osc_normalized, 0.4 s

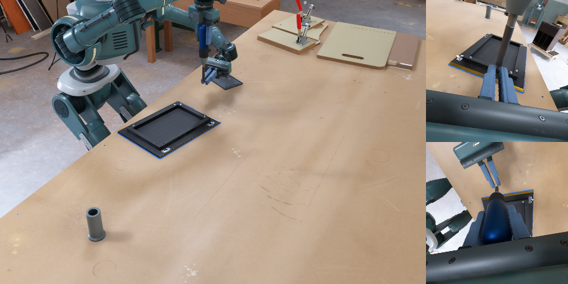R 421 62 274, 0 0 -100, 99 -17 0, 35. L 421 79 96, 1 -98 -20, -100 -1 0, 7. Base. Camera 1247 -1395 991, -39 72 -58, 88 48 2

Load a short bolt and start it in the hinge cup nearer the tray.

[0.056, -0.069, 0.030, 0.000, 0.000, 0.000, 1.00, 0.004, 0.276, 0.014, 0.272, -0.055, -0.081, 0.84, 0.000, 0.000, 0.000]
